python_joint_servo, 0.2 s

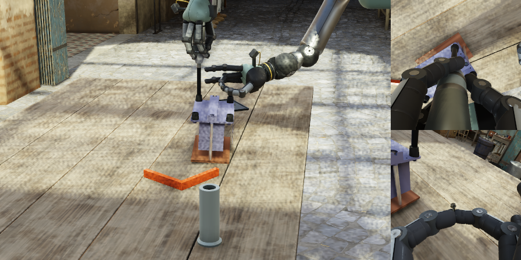R joints 17 64 -81 102 36 10 118, 489 -214 127, 78 59 -22, 63 -69 37, 0, tips 0 -8 129, 23 79 144, 0 4 131, -23 79 144. L joints 106 -5 -117 80 -65 20 -124, 527 -65 262, 0 2 -100, -50 -87 -2, 24, tips 0 17 144, 23 1 145, 0 -25 147, -23 3 144. Torso joints 835. Camera 193 1647 568, 19 -94 -29, -98 -20 -1
right.servo_j([0.304, 1.114, -1.419, 1.775, 0.620, 0.183, 2.059])
right.gripper.move(0.000)
right.move_thumb(0.000, -0.008, 0.129)
right.move_index(0.023, 0.079, 0.144)
right.move_middle(0.000, 0.004, 0.131)
right.move_ring(-0.023, 0.079, 0.144)
left.servo_j([1.857, -0.086, -2.046, 1.405, -1.132, 0.352, -2.162])
left.gripper.move(0.024)
left.move_thumb(0.000, 0.017, 0.144)
left.move_index(0.023, 0.001, 0.145)
left.move_middle(0.000, -0.025, 0.147)
left.move_ring(-0.023, 0.003, 0.144)
torso.move(0.835)

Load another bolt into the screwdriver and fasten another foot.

right.servo_j([0.303, 1.113, -1.420, 1.775, 0.621, 0.184, 2.059])
right.move_thumb(0.000, -0.003, 0.126)
right.move_index(0.023, 0.079, 0.145)
right.move_middle(0.000, -0.004, 0.126)
right.move_ring(-0.023, 0.080, 0.144)
left.servo_j([1.864, -0.088, -2.043, 1.405, -1.138, 0.357, -2.162])
left.gripper.move(0.009)
left.move_thumb(0.000, 0.000, 0.137)
left.move_middle(0.000, -0.001, 0.138)
left.move_ring(-0.023, 0.005, 0.143)
